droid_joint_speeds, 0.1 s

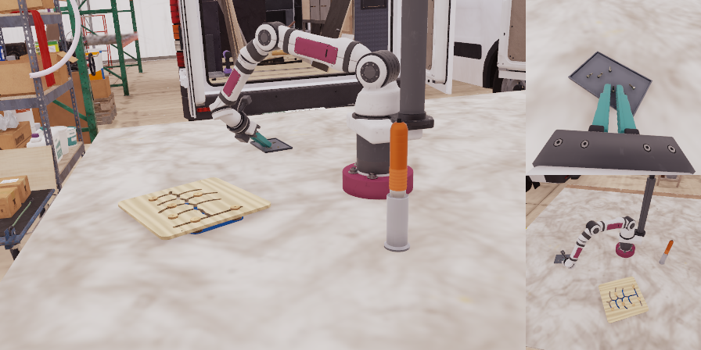R joints 45 69 73 -83 74 -63, 204 -471 17, -59 -53 -61, -67 74 -1, 10. Camera 439 1155 443, -13 -94 -31, -99 15 -6

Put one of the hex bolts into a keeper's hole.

[0.00, 0.00, 0.00, -0.01, 0.01, 0.00, 0.91]
